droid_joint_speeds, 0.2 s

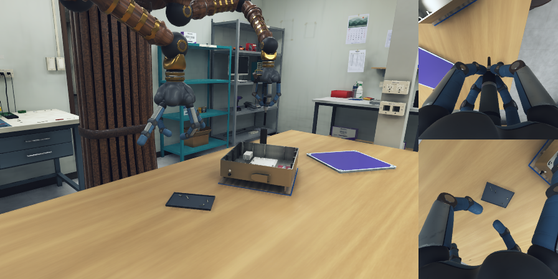R joints 40 94 -120 122 76 -62 76, 521 -141 973, 0 0 -100, 99 17 0, 40, tips 0 -30 163, 146 0 157, 0 30 163, -146 0 157. L joints 91 107 -124 126 84 -52 77, 412 542 1019, 0 1 -100, -71 -70 -1, 22, tips 0 20 177, 17 -1 176, -1 -22 177, -25 3 179. Torso joints 470. Base. Camera 1220 -706 1198, -67 70 -25, 72 70 1

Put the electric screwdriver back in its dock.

[0.00, 0.00, 0.00, -0.01, 0.00, 0.00, -0.01, 0.80, 0.000, 0.000, 0.000, 0.000, 0.000, 0.000, 0.000, 0.000, 0.000, 0.000, 0.000, 0.000, 0.39, 0.07, -0.09, -0.14, 0.14, 0.11, -0.61, 0.96, 0.000, 0.000, 0.000, 0.000, 0.000, 0.000, 0.000, 0.000, 0.000, 0.000, 0.000, 0.000, 0.001, 0.000, 0.000, 0.00]
